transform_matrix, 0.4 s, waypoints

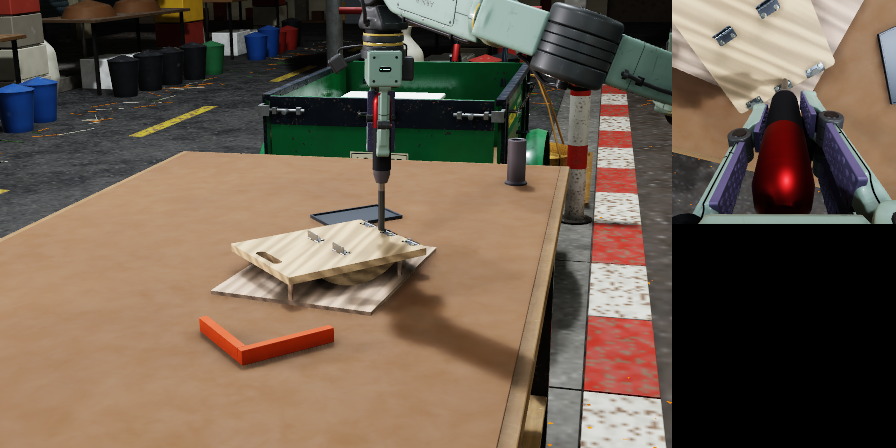R 718 94 193, 2 1 -100, 31 -95 0, 29. Base. Camera 386 1511 483, 27 -92 -28, -96 -27 -2
matrix: 0.951 0.307 0.018 0.718 0.307 -0.952 0.008 0.094 0.020 -0.003 -1.000 0.193; gripper: 0.029
base: 0.000 0.000 0.000

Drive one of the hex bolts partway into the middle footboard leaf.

matrix: 0.952 0.307 0.015 0.717 0.307 -0.952 0.004 0.091 0.016 0.001 -1.000 0.192; gripper: 0.015
